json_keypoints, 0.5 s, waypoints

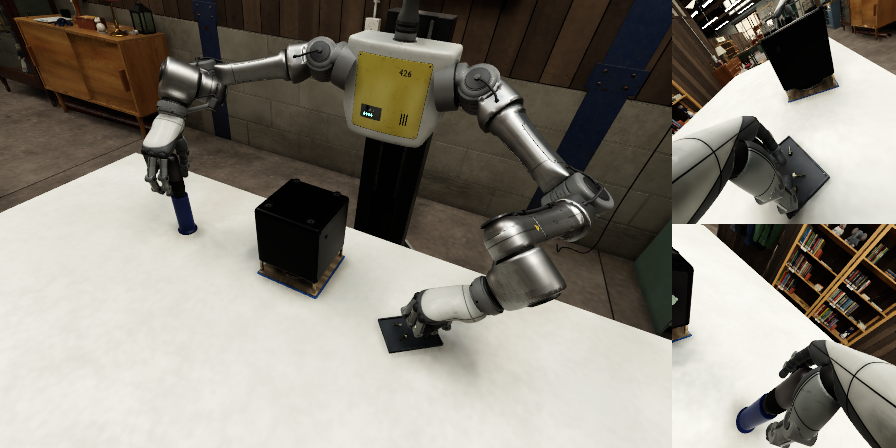R 634 -344 151, -1 0 -100, 98 18 -1, 65, tips 12 10 134, 26 91 136, 6 92 135, -11 44 71. L 654 298 34, -13 -6 -99, -39 92 0, 6, tips 17 -34 122, 19 -67 123, 7 -47 80, -11 -44 71. Base. Camera 1117 276 599, -73 -30 -62, -43 90 7
{"right": {"points": [634.8, -343.9, 271.3, 592.3, -351.9, 151.6, 675.8, -336.5, 151.0], "thumb": [12.0, 10.3, 134.1], "index": [25.6, 91.3, 135.9], "middle": [6.5, 91.6, 135.3], "ring": [-10.6, 43.5, 71.4]}, "left": {"points": [669.8, 305.2, 152.3, 648.8, 310.0, 33.6, 659.1, 285.9, 33.7], "thumb": [17.1, -34.5, 121.8], "index": [18.7, -67.2, 123.2], "middle": [6.8, -46.7, 80.1], "ring": [-10.7, -43.6, 71.4]}, "base": [0.0, 0.0, 0.000]}

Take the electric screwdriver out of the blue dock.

{"right": {"points": [634.5, -344.7, 258.1, 592.0, -352.7, 138.3, 675.5, -337.3, 137.8], "thumb": [12.3, 9.6, 134.1], "index": [25.7, 90.8, 135.9], "middle": [6.5, 91.4, 135.3], "ring": [-10.6, 43.5, 71.5]}, "left": {"points": [669.8, 305.2, 152.3, 648.8, 310.1, 33.5, 659.2, 285.8, 33.6], "thumb": [17.6, -34.2, 122.0], "index": [18.7, -67.1, 123.2], "middle": [6.7, -46.8, 80.3], "ring": [-10.7, -43.9, 71.6]}}
